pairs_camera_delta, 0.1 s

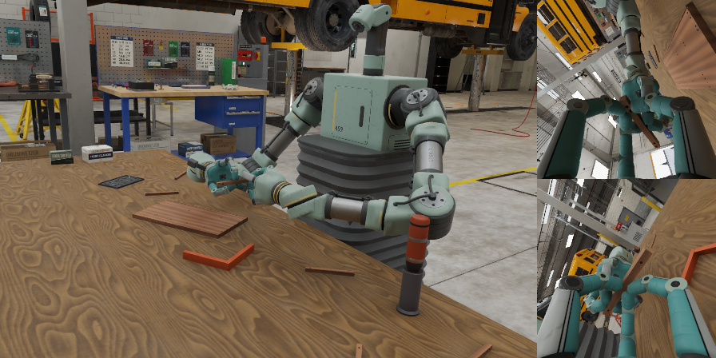R -83 13 1211, 53 20 -82, 0 97 24, 6, tips 0 -15 133, 7 6 131, -7 6 131. L -54 -4 1238, -55 -25 80, -4 96 27, 6, tips 0 14 132, 7 -6 131, -7 -5 131. Base. Camera 502, 4 -96 -27

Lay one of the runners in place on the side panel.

R: position x=+0 y=+0 z=+0 grip=-6 thumb thumb_x=+0 thumb_y=+9 thumb_z=-5 index index_x=-4 index_y=-8 index_z=-5 middle middle_x=+3 middle_y=-8 middle_z=-4 | L: position x=+0 y=+0 z=+0 grip=-6 thumb thumb_x=+0 thumb_y=-1 thumb_z=-1 index index_x=+0 index_y=+1 index_z=+0 middle middle_x=-1 middle_y=+1 middle_z=-1
